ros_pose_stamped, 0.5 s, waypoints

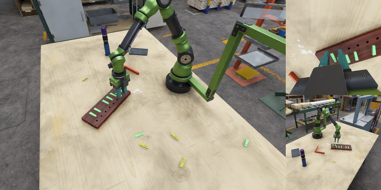R 378 -4 829, 1 0 -100, 92 39 0, 28. Camera 520 583 1430, -29 -63 -72, -91 41 1
pose: {position: {x: 0.3775, y: -0.0045, z: 0.8287}, orientation: {x: 0.551, y: 0.835, z: 0.000, w: 0.003}}
gripper: {position: 0.0284}

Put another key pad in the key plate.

pose: {position: {x: 0.3859, y: 0.0709, z: 0.8450}, orientation: {x: 0.785, y: 0.619, z: 0.001, w: 0.000}}
gripper: {position: 0.0290}
